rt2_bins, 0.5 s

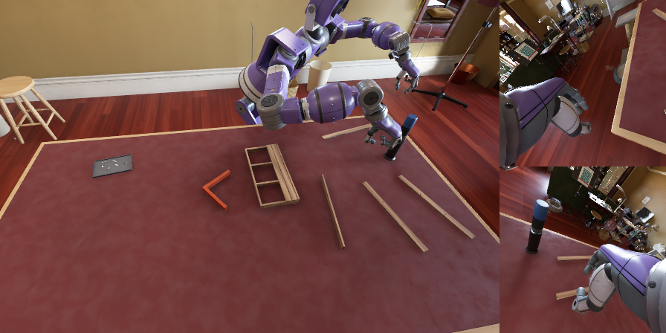R 549 -298 197, -1 0 -100, 94 34 -1, 19, tips 17 23 106, 17 70 108, 7 43 74, -10 40 66. L 511 280 142, -1 0 -100, -100 0 1, 26, tips 15 -27 125, 24 -68 126, 6 -67 126, -10 -40 66. Base. Camera 563 -1100 789, -39 56 -73, 81 59 2

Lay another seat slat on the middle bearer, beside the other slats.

0 160 112 63 126 128 199 206 128 128 128 128 128 128 128 128 128 128 128 128 128 128 128 128 128 128 186 128 128 128 128 128 128 128 128 128 128 128 128 128 128 128
